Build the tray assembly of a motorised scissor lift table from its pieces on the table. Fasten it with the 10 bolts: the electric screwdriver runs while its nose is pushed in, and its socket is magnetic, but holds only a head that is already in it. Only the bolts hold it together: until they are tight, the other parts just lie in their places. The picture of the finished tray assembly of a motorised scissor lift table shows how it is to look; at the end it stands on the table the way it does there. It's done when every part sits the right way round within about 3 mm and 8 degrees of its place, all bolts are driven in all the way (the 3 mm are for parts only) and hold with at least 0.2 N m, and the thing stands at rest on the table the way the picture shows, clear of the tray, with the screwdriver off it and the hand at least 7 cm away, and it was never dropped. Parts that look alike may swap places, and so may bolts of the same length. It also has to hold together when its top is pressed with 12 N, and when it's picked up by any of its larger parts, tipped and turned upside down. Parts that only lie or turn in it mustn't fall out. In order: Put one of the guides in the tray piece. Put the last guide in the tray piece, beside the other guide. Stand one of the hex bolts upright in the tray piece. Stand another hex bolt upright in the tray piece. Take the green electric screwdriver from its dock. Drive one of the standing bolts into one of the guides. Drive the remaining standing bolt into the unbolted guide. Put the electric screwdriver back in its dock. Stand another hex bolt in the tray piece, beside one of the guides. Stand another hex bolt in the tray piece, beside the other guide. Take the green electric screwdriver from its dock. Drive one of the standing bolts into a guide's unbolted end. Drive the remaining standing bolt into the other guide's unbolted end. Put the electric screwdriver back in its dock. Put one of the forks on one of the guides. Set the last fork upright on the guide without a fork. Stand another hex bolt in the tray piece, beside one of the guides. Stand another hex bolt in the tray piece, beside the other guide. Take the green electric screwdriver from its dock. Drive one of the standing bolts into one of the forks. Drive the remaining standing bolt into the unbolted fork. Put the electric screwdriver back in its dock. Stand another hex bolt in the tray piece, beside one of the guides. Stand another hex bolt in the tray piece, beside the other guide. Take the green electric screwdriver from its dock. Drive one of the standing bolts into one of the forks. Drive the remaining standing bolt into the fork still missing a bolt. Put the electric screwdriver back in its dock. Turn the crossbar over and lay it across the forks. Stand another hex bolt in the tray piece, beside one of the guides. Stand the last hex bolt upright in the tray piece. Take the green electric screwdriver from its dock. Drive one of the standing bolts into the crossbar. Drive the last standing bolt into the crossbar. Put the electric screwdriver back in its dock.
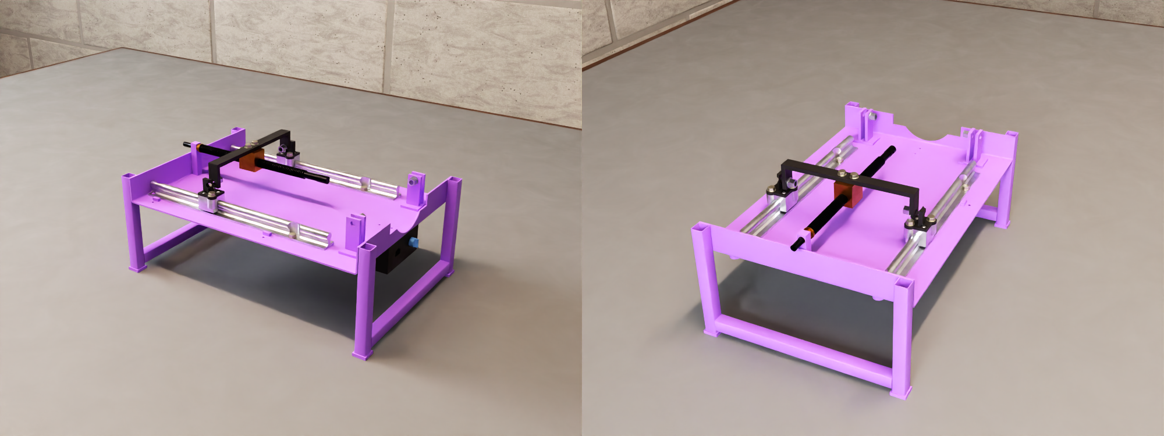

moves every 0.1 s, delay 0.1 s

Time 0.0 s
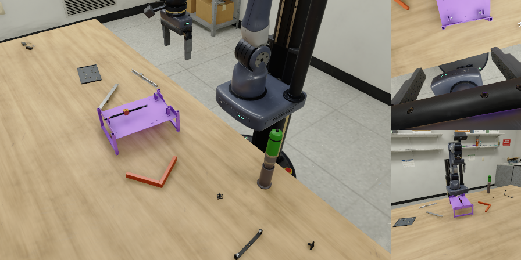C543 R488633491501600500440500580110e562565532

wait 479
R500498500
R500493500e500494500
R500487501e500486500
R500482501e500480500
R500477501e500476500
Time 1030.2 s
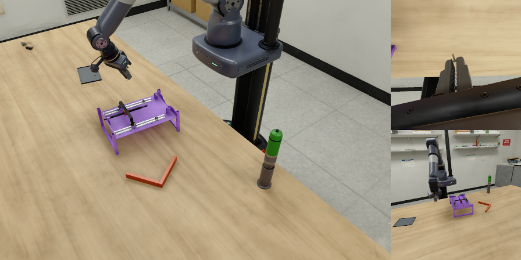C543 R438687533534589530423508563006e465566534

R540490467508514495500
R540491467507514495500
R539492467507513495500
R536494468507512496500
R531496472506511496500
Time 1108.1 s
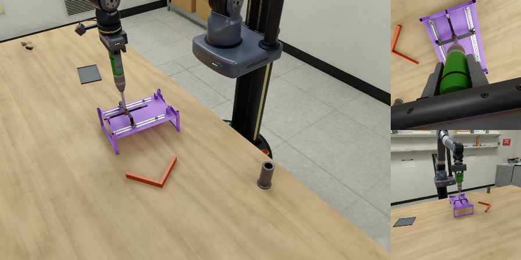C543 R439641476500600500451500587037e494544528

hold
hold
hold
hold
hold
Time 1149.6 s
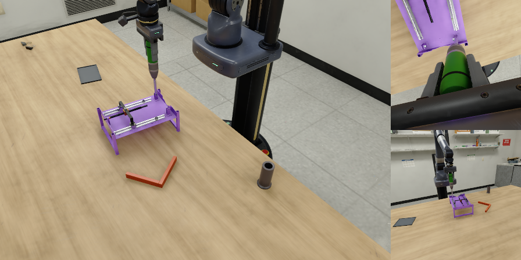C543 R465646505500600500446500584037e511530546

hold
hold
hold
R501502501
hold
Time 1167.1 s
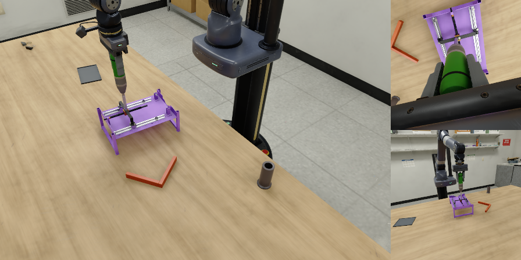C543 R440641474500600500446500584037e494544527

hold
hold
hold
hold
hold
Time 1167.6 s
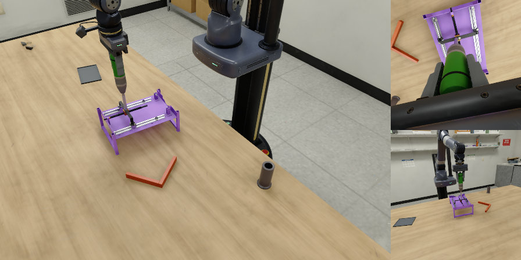C543 R440641474500600500446500584037e494544527

hold
R500498501
hold
R500499501
R501500502
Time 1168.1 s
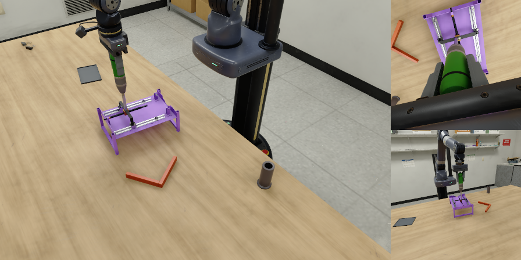C543 R440641474501600501446500584037e494544527

R501501502
R501502502
R501503501
hold
hold
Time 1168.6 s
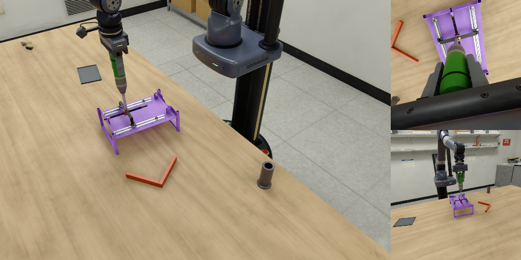C543 R440642474500600500446500584037e494544527

hold
R500502501
hold
hold
hold
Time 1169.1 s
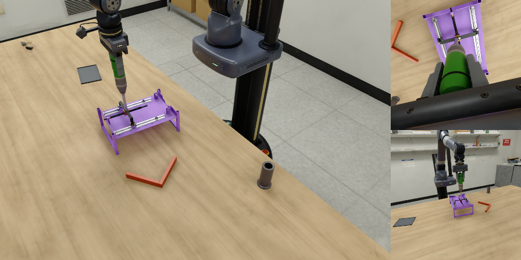C543 R440642474500600500446500584037e494544527

hold
hold
hold
R501502500
hold
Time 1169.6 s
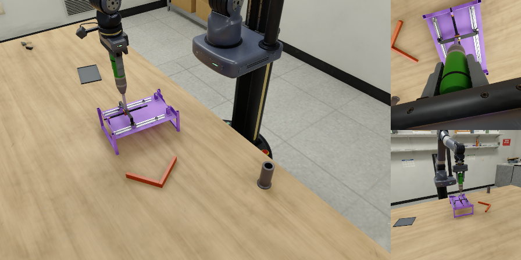C543 R440642474500600500446500584037e494545526

R501502501
R500502502499500500500
hold
R501502501
hold
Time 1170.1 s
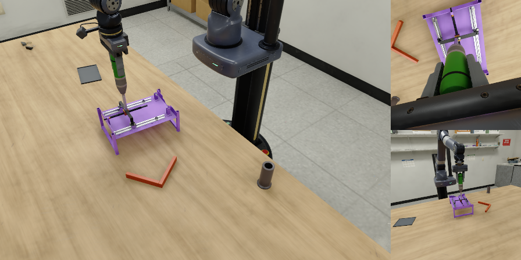C543 R440642474500600500446500584037e494544527

hold
hold
R500502500
hold
R500502501
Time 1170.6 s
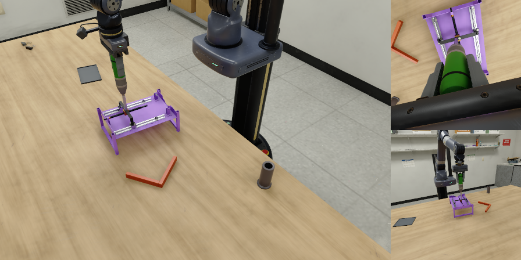C543 R440642474500600500446500584037e494545526

R500502501
hold
hold
hold
hold
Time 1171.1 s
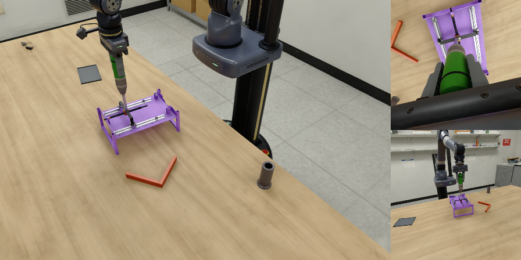C543 R440643474500600500446500584037e494545527

R500502501
hold
hold
R500502501
hold
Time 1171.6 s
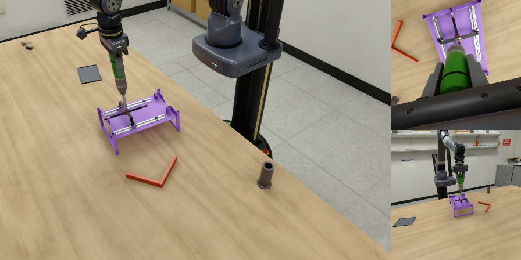C543 R440643474501600500446500584037e494545527

R500502500
hold
R501502500
hold
hold
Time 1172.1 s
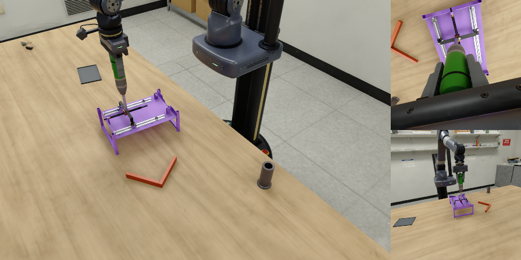C543 R440643474500600500445500584037e494545526

R500502501
hold
hold
hold
hold
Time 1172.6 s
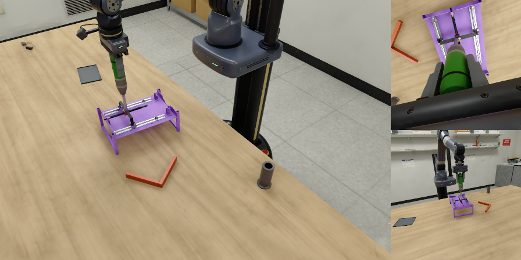C543 R440643474500600500446500584037e494545526

R500501500500499500500
R500498500500496500500
R500496501499495500500
R501495501
R501494501
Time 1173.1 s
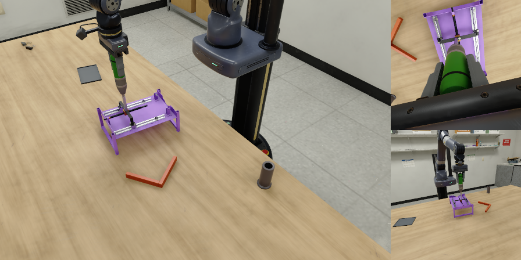C543 R440642474501600500442500581037e494544527

hold
hold
R500498501
hold
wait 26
R501496501
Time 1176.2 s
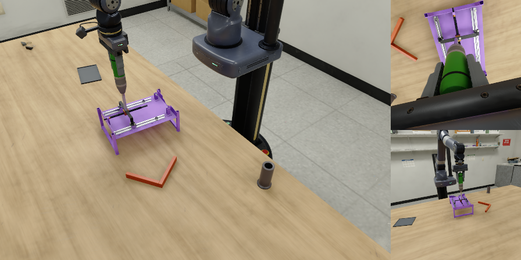C543 R440641474501600500442501581037e494544527

R501494502
R501490502
R502486501
R507487498
R515491494
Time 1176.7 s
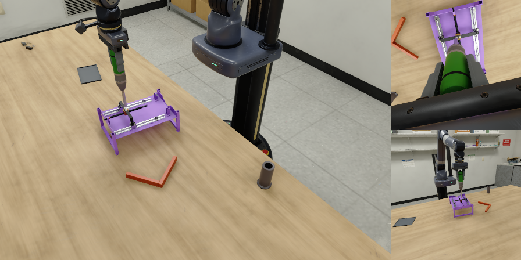C543 R441637473501600499442501582037e496543528

R526496489
R536500484
R542501481
R546500480500500500500
R548501480
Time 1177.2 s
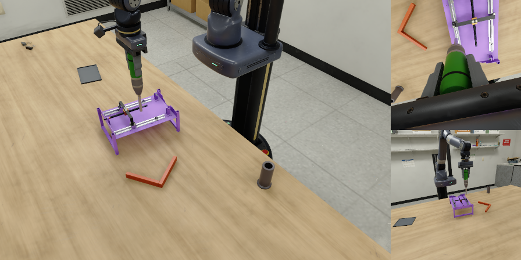C543 R461637464500600500442500582037e505540525

R548502479
R548502478
R548502477
R548502477
R548501478
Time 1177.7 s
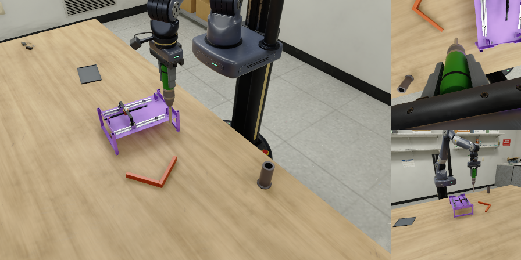C543 R487640450500600500442500582037e515540519

R549501479
R547500479
R546500478
R546501477
R547502477
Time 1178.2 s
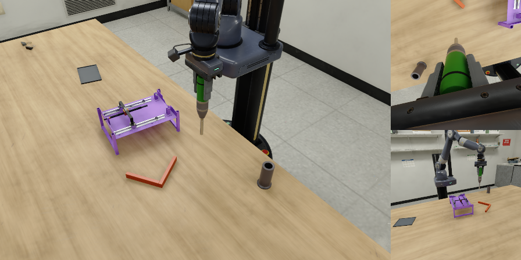C543 R513641437500600500442500582037e526543512

R546501477
R547501477
R548501478
R548502479
R547502478
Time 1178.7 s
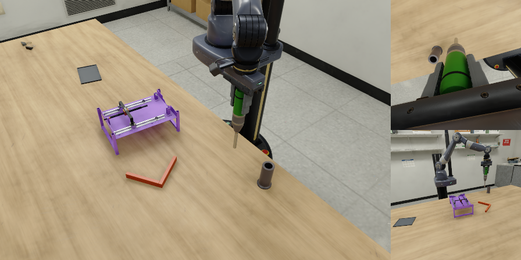C543 R539643424500600500442500582037e537551502

R545502478
R543502480
R534501485
R522500490
R510499495
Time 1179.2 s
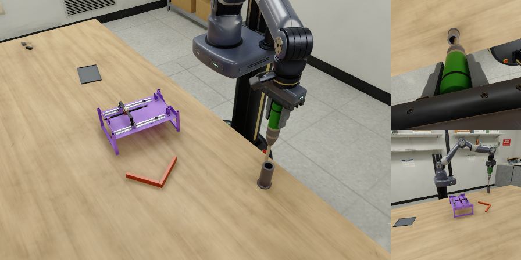C543 R559645413500600500442500582037e546562494

hold
hold
hold
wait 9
R500499502
R500501502
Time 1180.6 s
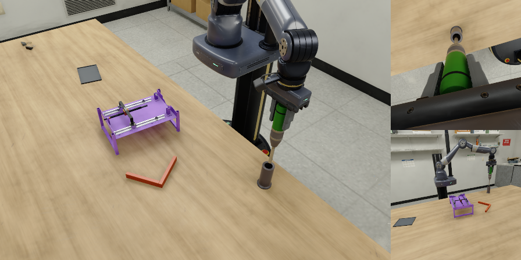C543 R560645413500600500442500581037e547562493

R499505501
R499511501
R499518502
R499524503
R499527502
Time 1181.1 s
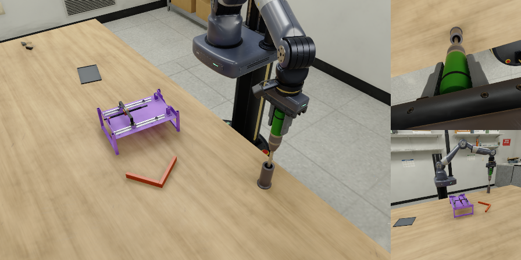C543 R560653413500600500442500581037e547565492

R499527501
R500523501
R500520501
R500514501
R500510501
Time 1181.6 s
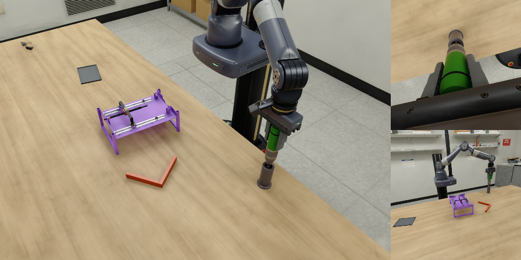C543 R560667413500600500442500581037e548571488

R500505501
R500504501
R500502501
R500501501500500500521
R500500501
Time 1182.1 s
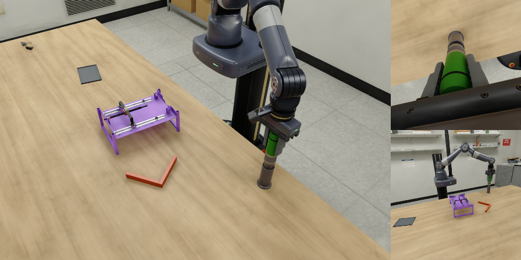C543 R560671413500600500442500581037e548572487

hold
hold
hold
hold
hold
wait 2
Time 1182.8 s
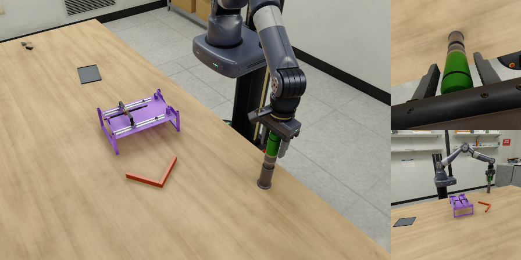C543 R560671413500600500442500581058e548572487

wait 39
R500498501
R500495502
R500487502
R500479501
R500470501
R500464502
